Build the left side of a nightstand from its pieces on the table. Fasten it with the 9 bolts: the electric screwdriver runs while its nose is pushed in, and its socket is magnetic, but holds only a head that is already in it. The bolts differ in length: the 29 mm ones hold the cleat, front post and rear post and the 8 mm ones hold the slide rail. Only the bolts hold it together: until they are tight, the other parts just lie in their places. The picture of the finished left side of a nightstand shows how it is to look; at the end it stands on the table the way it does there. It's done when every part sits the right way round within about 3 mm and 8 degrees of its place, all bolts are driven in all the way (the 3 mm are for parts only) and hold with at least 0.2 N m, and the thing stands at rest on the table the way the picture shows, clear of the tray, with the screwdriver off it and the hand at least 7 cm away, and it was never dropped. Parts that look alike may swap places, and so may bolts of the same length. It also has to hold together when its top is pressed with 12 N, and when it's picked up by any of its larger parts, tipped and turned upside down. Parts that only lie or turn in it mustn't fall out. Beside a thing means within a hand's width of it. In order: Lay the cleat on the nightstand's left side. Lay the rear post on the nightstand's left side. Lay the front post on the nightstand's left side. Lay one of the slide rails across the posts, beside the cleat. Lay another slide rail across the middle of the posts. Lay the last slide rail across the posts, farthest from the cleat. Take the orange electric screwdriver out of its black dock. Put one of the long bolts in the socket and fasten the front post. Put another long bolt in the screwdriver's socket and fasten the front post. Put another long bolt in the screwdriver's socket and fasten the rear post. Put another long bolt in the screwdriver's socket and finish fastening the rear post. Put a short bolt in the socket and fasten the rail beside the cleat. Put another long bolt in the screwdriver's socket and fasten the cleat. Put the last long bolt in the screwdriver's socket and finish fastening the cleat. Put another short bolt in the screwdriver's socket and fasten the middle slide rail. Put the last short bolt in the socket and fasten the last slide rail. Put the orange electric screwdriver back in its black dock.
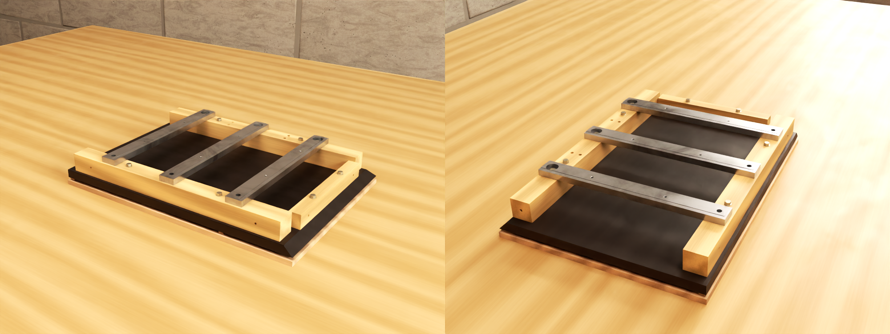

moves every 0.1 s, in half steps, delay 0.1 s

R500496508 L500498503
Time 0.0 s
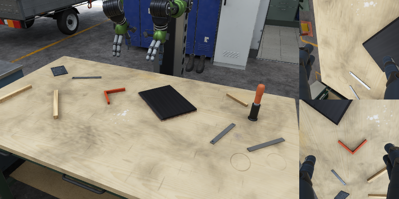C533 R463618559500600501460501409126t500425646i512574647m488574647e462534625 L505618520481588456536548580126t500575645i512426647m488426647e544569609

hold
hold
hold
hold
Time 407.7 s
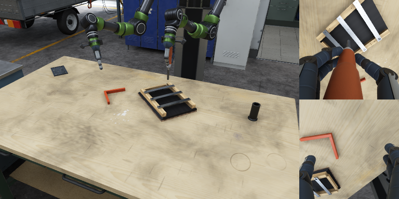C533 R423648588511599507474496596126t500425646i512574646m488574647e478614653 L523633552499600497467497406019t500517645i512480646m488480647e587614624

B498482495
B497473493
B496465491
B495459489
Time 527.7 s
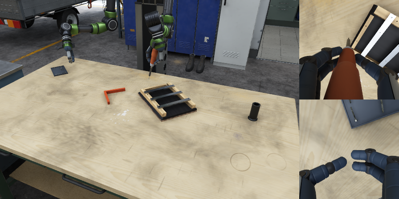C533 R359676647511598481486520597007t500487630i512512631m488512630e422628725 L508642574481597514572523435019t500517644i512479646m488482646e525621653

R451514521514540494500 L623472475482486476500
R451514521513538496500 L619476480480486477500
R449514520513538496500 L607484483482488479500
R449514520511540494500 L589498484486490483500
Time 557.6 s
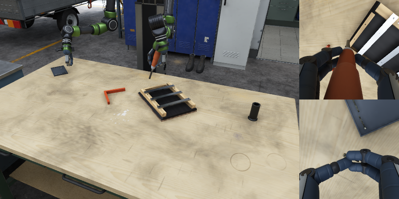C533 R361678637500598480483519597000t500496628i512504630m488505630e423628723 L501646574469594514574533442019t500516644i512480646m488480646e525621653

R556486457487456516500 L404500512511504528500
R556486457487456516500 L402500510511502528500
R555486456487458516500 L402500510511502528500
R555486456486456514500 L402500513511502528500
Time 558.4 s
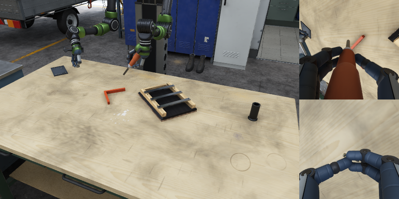C533 R379674622496594466437524574000t500496628i512504630m488505630e424628721 L469647577443578526558561446019t500517644i512480646m488480646e519619649

R555486456487456516500 L404500515511502528500
R556486455487456516500 L404502515511502528500
R556486455487456516500 L405502513510502527500
R556486455487458516500 L414506513509502523500
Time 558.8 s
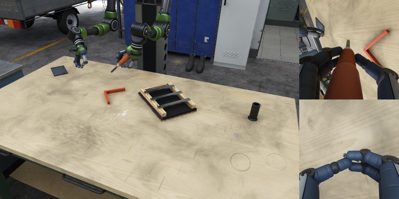C533 R388672614497591458419522554000t500496628i512504630m488505630e424627718 L453648580433567532548572450019t500517644i512480646m488480646e516617648

R555486456486456514500 L424506514509502520500
R555488456486456514500 L441510514
R555488456486456514500 L456512513503500508500
R558492456486458514500 L468514513
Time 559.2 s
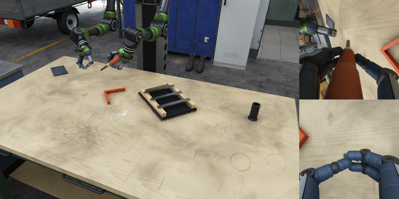C533 R396670607500587451407518532000t500496628i512504630m488505630e423626714 L441649582427558536540579453019t500517644i512480646m488480646e513616647

R559498460486458514500 L476514513
R561506464483460511500 L480512511
R559512471483464509500 L484508510
R551514480486472506500 L490506507
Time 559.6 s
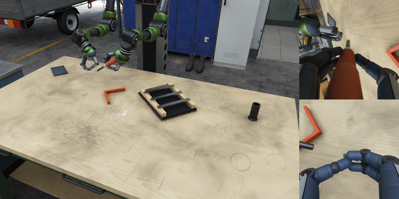C533 R406670600506583445401512509000t500496628i512504630m488505630e423626710 L437652583426557536539579453019t500517644i512480646m488480646e512616647

R538512487489480503500
R523508494493488501500 L499500504
L500498503
R506500500
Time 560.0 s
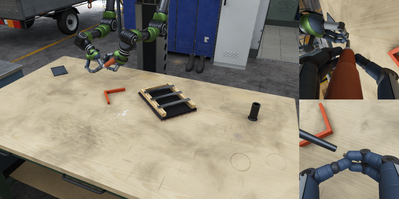C533 R411672597510580441401510497000t500496628i512504630m488505630e423625709 L435652584426557536539579453019t500517644i512480646m488480646e512616648

hold
hold
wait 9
L503498506
L503500508
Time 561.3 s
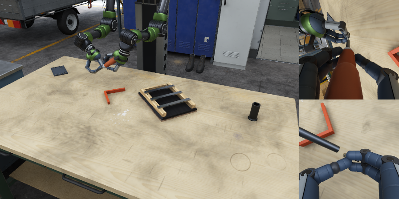C533 R412672597511580441401510496000t500496628i512504630m488505630e423625709 L435652584426557536539579453019t500517644i512480646m488480646e512616648

L499504510
L493506510
L492506509
L493504507
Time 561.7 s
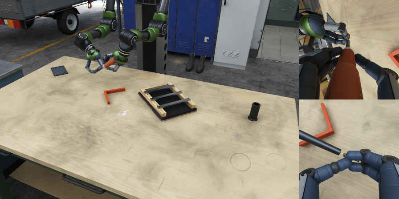C533 R412672597511580441401510496000t500496628i512504630m488505630e423625709 L435654585426557536539579453019t500517644i512480646m488480646e512616649

L494502506
L496502507
L496502504
L496500504499502501500
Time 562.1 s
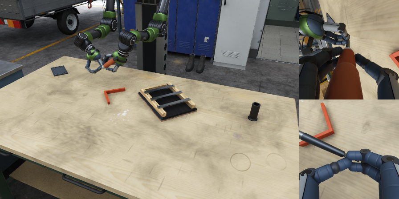C533 R412672597511580441401510496000t500496628i512504630m488505630e423625709 L434654586426557536539579453019t500516644i512480646m488480646e511617649

Rm500498499 L497500503489508506500
R501496501 L497498503477518511500m500517493
L499498504468526516500
L499498504462530519500
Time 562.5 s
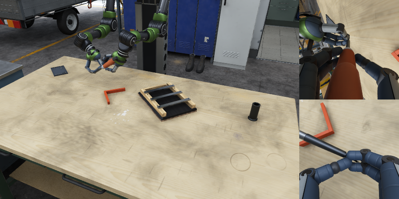C533 R412672597511580441401511496000t500496628i512505630m488505630e423625709 L433655586426557536531576443019t500517644i512480646m488480646e512617650

Ri500498499 L500498503460530520500
R501498501 L500498503460530520500
L500498503460530520500
L499498501460530520500
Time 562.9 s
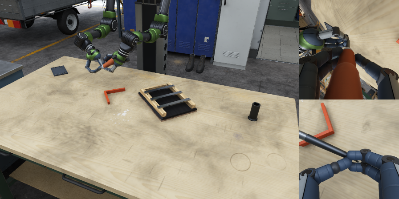C533 R412672597511580441401510496000t500496628i512505630m488505630e423625709 L433654586426557536512564424019t500517644i512480646m488480646e515620654

L501498501459530519500
L501498501458532520500
L500496503459532521500
L500498503460530520500
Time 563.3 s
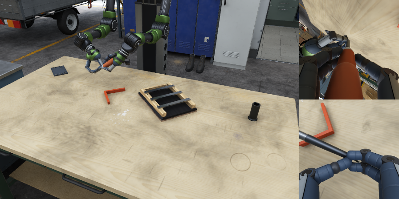C533 R412672597511580441401511496000t500496628i512505630m488505630e423625709 L433655586426557536492545411019t500517644i512480646m488480646e517621657

L499496501460530520500
Rt500501500 L499498501462528519500
L500498503472522514500i500517494
hold
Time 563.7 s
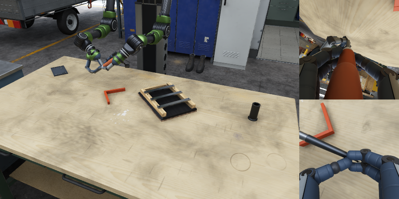C533 R412672597511580441401510496000t500497628i512505630m488505630e423625709 L432654586426557536474525407019t500517644i512480646m488480646e519622659

L501498501504496499500
L501498501521484490500
L501498504532476484500
Ri500498499 L501496504538472481500
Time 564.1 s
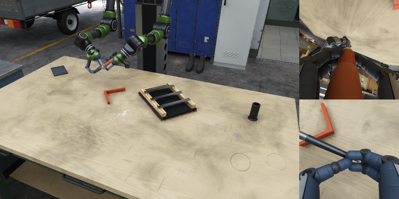C533 R412672597511580441401510496000t500497628i512504630m488505630e423625709 L433654586426556536479532408019t500517644i512480646m488480646e518622658

Rm500497499 L500498503540470480500
Rt500502499i500497499 L500498500540468480500
L500498500540468480500m500517494
L501498501540470480500
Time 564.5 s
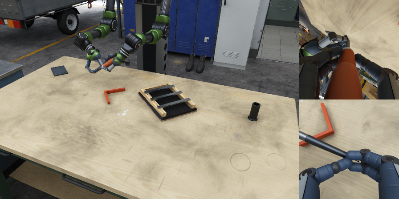C533 R412672597511580441401510496000t500497628i512504630m488505630e423625709 L433655586426556536499552415019t500517644i512480646m488480646e516621656

L501498501540470480500
L503498503540470480500
L501498501540468480500
L500498503540468480500
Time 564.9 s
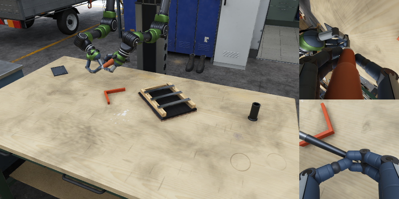C533 R412672597511580441401511496000t500497628i512503630m488505630e423625709 L433655586426557535519569430019t500517644i512480646m488480646e514619653

L501498504540470480500
L501498504540472480500
L501498504530478484500
hold
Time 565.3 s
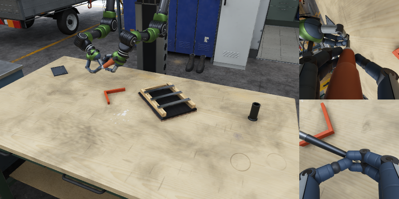C533 R412672597511580441401511496000t500497628i512504630m488505630e423625709 L433655586426557535536578450019t500517644i512480646m488480646e512617650

hold
hold
L501498501
hold
hold
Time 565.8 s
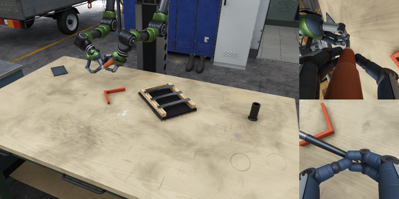C533 R412672597511580441401511496000t500497628i512503630m488505630e423625709 L433655586426557535539579453019t500517644i512480646m488480646e511617649

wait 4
R499498501
R497500503t500501500i500498499
R496502504m500498499
R494504506i500499499
R493506507
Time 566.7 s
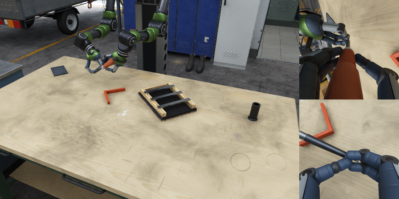C533 R411672598511580441401510496000t500497628i512503631m488505630e423625709 L433655586426557535539579453019t500517644i512480646m488480646e511617649

R492506506 L501496501
R492504506
R496502504
hold
